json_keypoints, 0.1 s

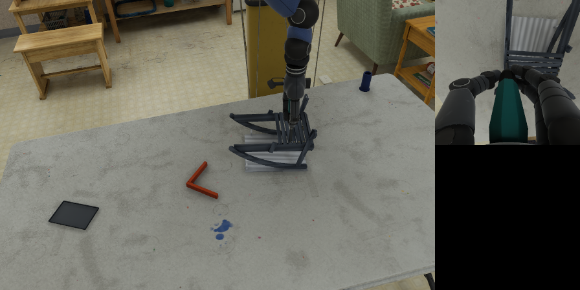R 908 -286 239, 1 -1 -100, -97 24 -1, 18, tips 0 -23 176, 15 15 177, -15 19 177. Base. Camera 1864 -687 1038, -74 11 -66, 20 98 -7
{"arm": {"points": [907.2, -285.1, 358.6, 926.5, -290.8, 238.8, 889.6, -281.7, 238.5], "thumb": [0.0, -23.3, 176.0], "index": [15.2, 15.3, 177.4], "middle": [-15.2, 19.0, 177.1]}, "base": [0.0, 0.0, 0.000]}

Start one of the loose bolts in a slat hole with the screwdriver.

{"arm": {"points": [907.1, -285.8, 357.5, 919.3, -289.3, 237.6, 896.8, -283.8, 237.4], "thumb": [0.0, -2.6, 167.4], "index": [15.2, -0.2, 171.4], "middle": [-15.2, 1.0, 169.2]}, "base": [0.0, -0.1, 0.000]}
